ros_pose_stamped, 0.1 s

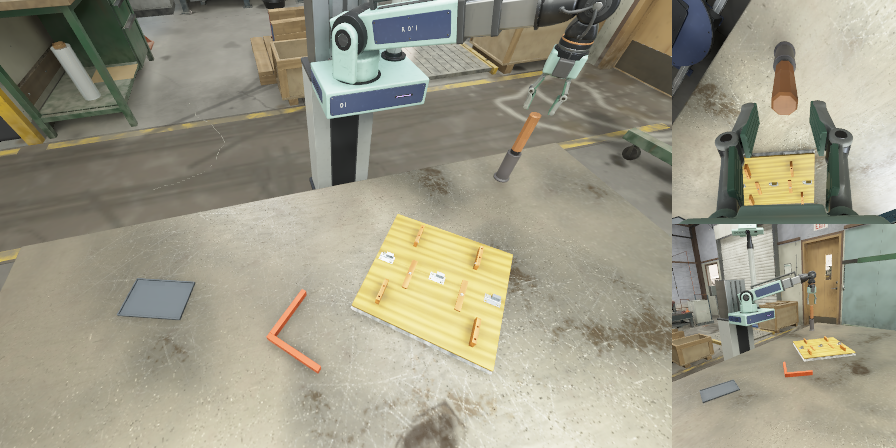R 452 374 250, 0 -1 -100, 72 70 -1, 48. Base. Camera 1029 -334 670, -61 16 -77, 26 96 -1
pose: {position: {x: 0.4522, y: 0.3738, z: 0.2504}, orientation: {x: 0.389, y: 0.921, z: -0.003, w: 0.000}}
gripper: {position: 0.0484}
base: {forward: 0.0000, left: 0.0000, turn_left: 0.000}

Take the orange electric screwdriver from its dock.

pose: {position: {x: 0.4529, y: 0.3745, z: 0.2231}, orientation: {x: 0.421, y: 0.907, z: -0.003, w: 0.000}}
